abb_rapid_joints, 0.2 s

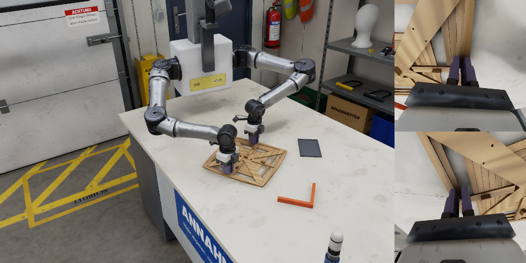R joints 73 24 -81 77 -105 89 24, 603 -116 28, -1 0 -100, -48 88 0, 10. L joints 90 31 -110 114 82 -72 -67, 438 97 28, 0 0 -100, -48 88 0, 9. Torso joints 218. Base. Camera 1651 -568 896, -82 26 -51, 33 94 -6
T_ROB_R: MoveAbsJ [73.2,23.5,-81.1,77.2,-105.3,88.7,24.0], vmax, fine, tool0;
T_ROB_R: g_MoveTo 10.0;
T_ROB_L: MoveAbsJ [90.4,30.8,-110.2,113.7,82.3,-71.5,-67.4], vmax, fine, tool0;
T_ROB_L: g_MoveTo 9.0;
Set_torso [217.6];
Set_base [0.0,0.0,0.0];

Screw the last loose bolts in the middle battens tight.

T_ROB_R: MoveAbsJ [74.7,24.0,-82.9,76.3,-103.5,87.3,-4.9], vmax, fine, tool0;
T_ROB_L: MoveAbsJ [89.9,30.1,-109.0,112.5,82.6,-72.3,-40.0], vmax, fine, tool0;
T_ROB_L: g_MoveTo 9.5;
Set_torso [215.0];
